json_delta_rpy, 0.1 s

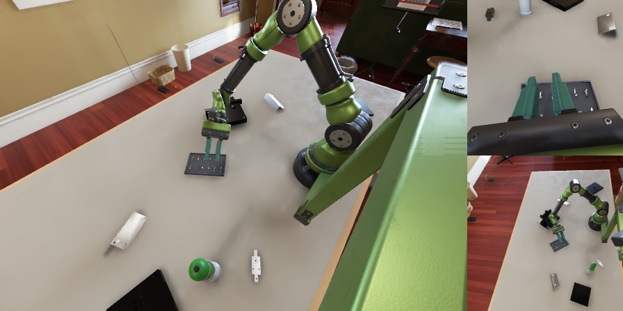R 305 236 64, -43 73 -53, 77 61 20, 24. Camera 28 444 537, 38 -45 -81, -76 -65 0

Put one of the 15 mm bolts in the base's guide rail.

{"arm": {"position": {"x": -0.9, "y": -0.5, "z": -3.8}, "rotation": {"roll": 0.5, "pitch": 3.4, "yaw": -1.3}}}
